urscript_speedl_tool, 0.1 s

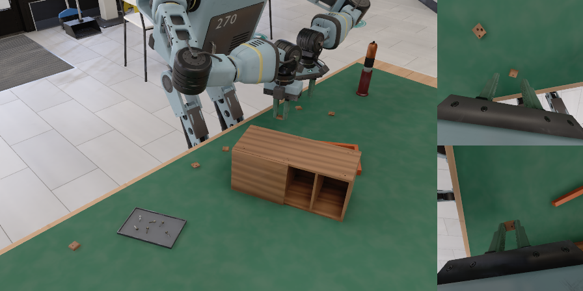R 196 665 1110, 1 100 0, 89 -1 -46, 20. L 304 696 1301, 0 100 1, -95 0 -30, 46. Base. Camera 752, 0 58 82, 100 1 0

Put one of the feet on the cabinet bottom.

speedl(in_tool([-0.170, 0.104, -0.090, 0.01, 0.01, -0.06]), a=5) # right
rq_move(231) # right
speedl(in_tool([0.001, 0.012, 0.069, 0.03, -0.01, 0.20]), a=5) # left
rq_move(147) # left
set_base([0.000, 0.000, 0.00])
